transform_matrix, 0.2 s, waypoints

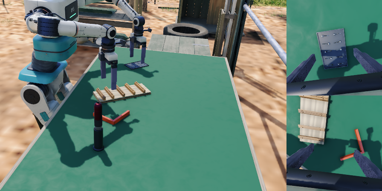R 412 -268 912, 1 1 -100, 57 -82 0, 128. L 475 334 814, -1 0 -100, 68 -73 -1, 122. Base. Camera 729 -1654 1598, -9 88 -47, 99 13 6
right matrix: 0.823 0.567 0.011 0.412 0.567 -0.823 0.009 -0.268 0.014 -0.001 -1.000 0.912; gripper: 0.128
left matrix: 0.732 0.681 -0.006 0.475 0.682 -0.732 0.005 0.334 -0.001 -0.008 -1.000 0.814; gripper: 0.122
base: 0.000 0.000 0.000

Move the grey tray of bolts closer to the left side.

right matrix: 0.816 0.578 0.006 0.384 0.578 -0.816 0.009 -0.317 0.010 -0.004 -1.000 0.925
left matrix: 0.730 0.683 -0.002 0.476 0.683 -0.730 0.005 0.335 0.002 -0.005 -1.000 0.812
base: 0.000 0.000 -0.001
